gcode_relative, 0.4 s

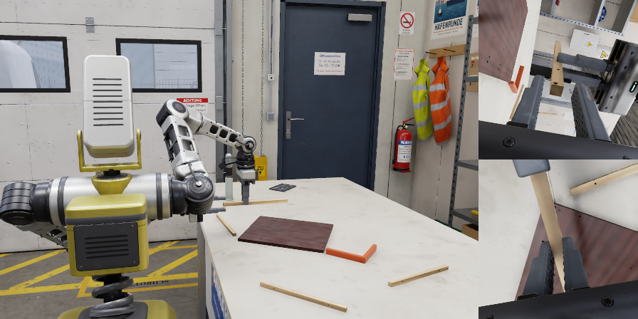R 340 -425 907, 0 0 -100, 100 0 0, 12. L 340 -339 900, 0 -100 0, 0 0 100, 32. Base. Camera -982 -120 1301, 96 -21 -17, -21 -98 0

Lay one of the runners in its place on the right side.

T1 G91 G1 X0.0 Y0.0 Z0.0 A0.0 B0.0 C0.0 S0.2
T2 G91 G1 X-0.3 Y-13.7 Z0.2
